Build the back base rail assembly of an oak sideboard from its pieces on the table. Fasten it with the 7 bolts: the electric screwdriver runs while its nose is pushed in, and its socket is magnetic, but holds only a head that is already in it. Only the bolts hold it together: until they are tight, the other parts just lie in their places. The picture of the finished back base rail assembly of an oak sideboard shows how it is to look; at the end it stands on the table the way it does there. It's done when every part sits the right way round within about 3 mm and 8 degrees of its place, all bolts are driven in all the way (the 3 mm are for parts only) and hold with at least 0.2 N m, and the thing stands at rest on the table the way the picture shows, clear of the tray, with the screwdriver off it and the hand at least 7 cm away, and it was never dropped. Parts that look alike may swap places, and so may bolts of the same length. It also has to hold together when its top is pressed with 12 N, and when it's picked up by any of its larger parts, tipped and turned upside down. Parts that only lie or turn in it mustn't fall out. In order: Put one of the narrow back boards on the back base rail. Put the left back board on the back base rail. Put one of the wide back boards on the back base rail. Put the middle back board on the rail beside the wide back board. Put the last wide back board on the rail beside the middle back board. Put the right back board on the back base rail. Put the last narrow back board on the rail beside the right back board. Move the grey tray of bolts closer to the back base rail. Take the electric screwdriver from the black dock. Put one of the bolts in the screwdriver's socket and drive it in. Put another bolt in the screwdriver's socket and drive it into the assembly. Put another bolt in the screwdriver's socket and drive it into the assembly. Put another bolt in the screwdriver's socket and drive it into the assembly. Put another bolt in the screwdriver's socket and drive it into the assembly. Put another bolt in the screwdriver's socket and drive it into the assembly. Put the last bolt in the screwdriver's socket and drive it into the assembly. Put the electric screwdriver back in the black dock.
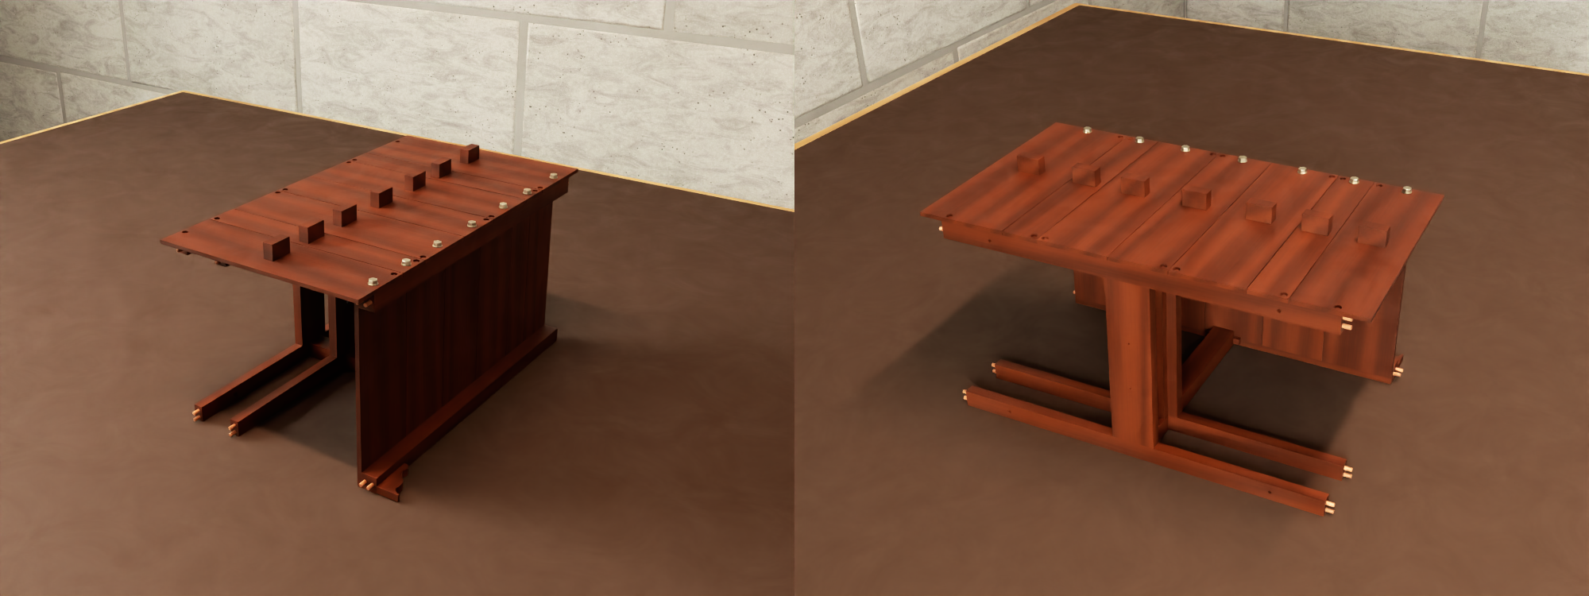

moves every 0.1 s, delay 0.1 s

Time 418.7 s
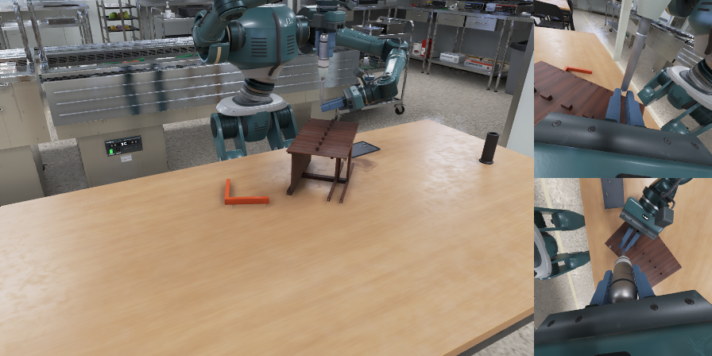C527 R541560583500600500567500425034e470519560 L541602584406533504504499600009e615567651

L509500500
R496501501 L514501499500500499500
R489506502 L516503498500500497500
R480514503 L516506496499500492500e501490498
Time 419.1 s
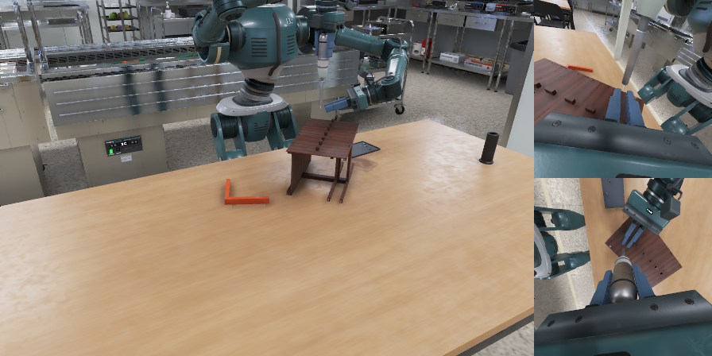C527 R540560583501600500567500426034e470519560 L545602584406534504504499600009e615567652

R473521503 L516511493499500486500
R476523503 L515515492499500481500
R485520502 L513519492499501479500
R493512502 L511518494499500483500
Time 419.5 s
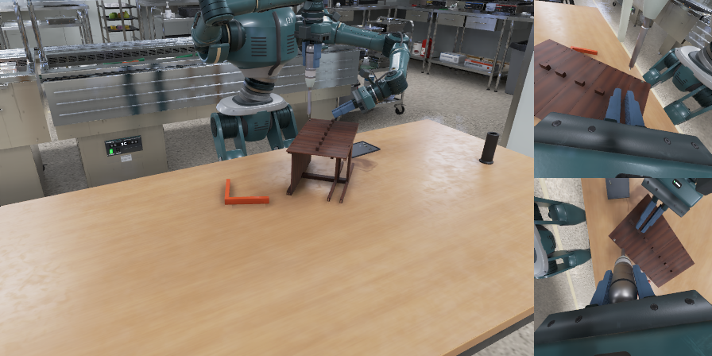C527 R531569584501600500567499425034e462522555 L552607581415553503504499600009e616562650

R498505501 L507516497499500490500
L503513499500500495500
L501509499500500498500
L500506499
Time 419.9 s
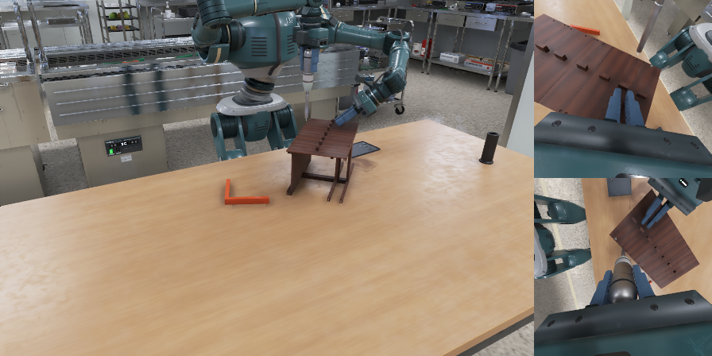C527 R530572584501600500567500425034e461524554 L554613580423564503504499600009e615560648

L500504500
L500504501
hold
hold
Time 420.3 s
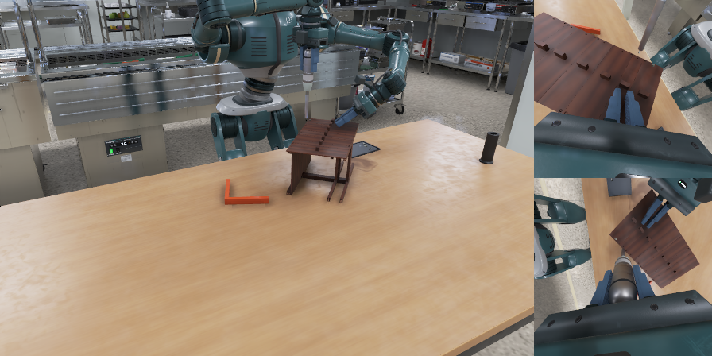C527 R530571584501600500567500425034e461524554 L554614579423564503504500600009e615561648

hold
hold
hold
hold
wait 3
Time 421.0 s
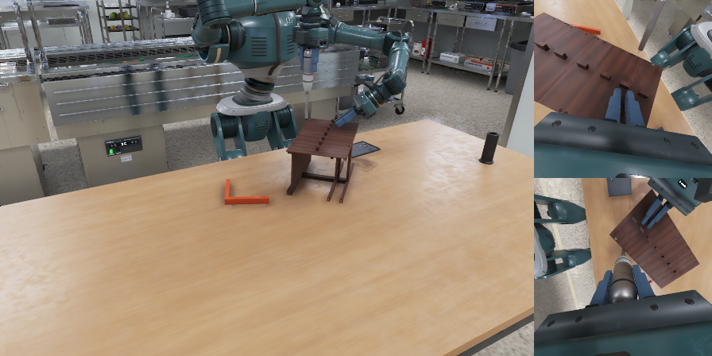C527 R530571584501600500567500425034e461524554 L554614579423564503504500600009e615561648

hold
hold
hold
hold
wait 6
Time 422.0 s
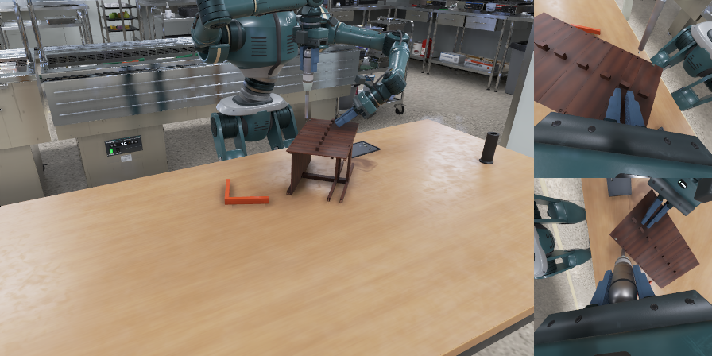C527 R530571584501600500567500425034e461524554 L554614579423564503504500600009e615561648

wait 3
R502502501
R504506501
R504507501
R502504500
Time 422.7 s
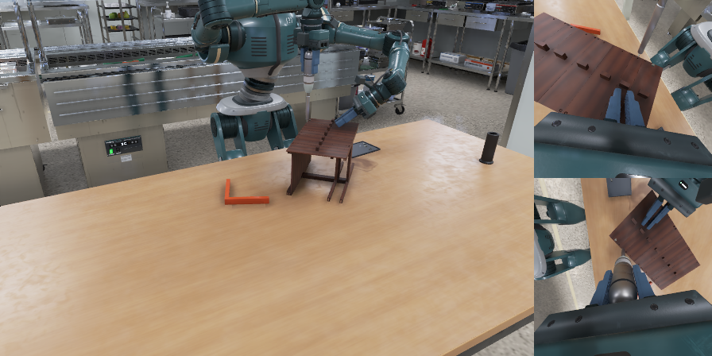C527 R530573585501600500567500425034e461524554 L554614579423564503504500600009e615561648

R501503500
R500502500
hold
hold
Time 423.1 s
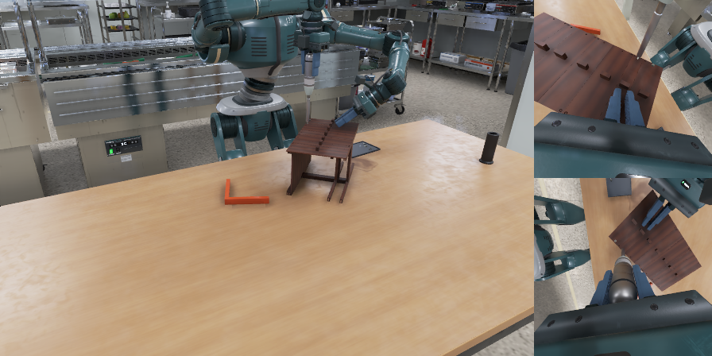C527 R531575585501600500567500425034e462525554 L554614579423564503504500600009e615561648

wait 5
R500501500
R500503500
R500505500
R500505499
R500506500500500500500
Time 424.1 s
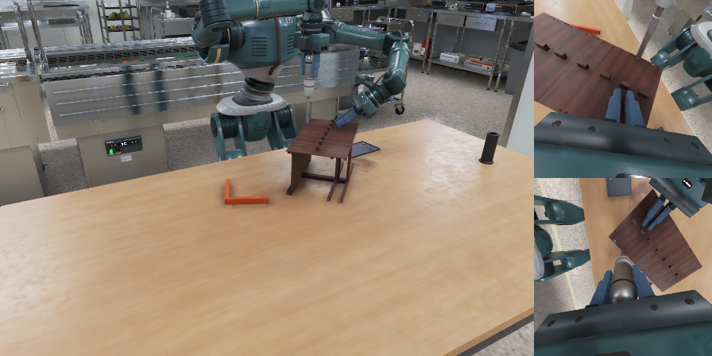C527 R531576585501600500567499425034e462526554 L554614579423564503504500600009e615561648

hold
hold
R501504499
hold
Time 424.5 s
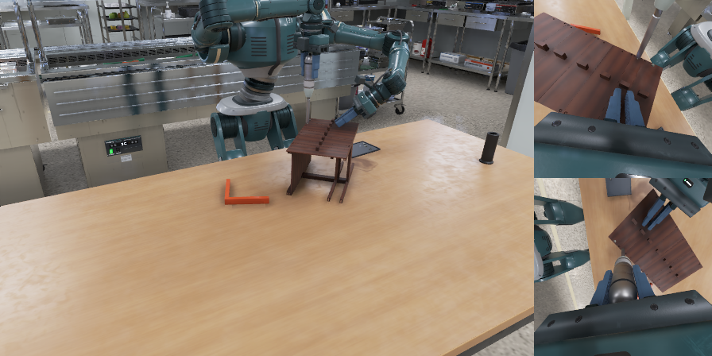C527 R531576585501600500567499425034e462526554 L554614579423564503504500600009e615561648

hold
R500504500
hold
hold
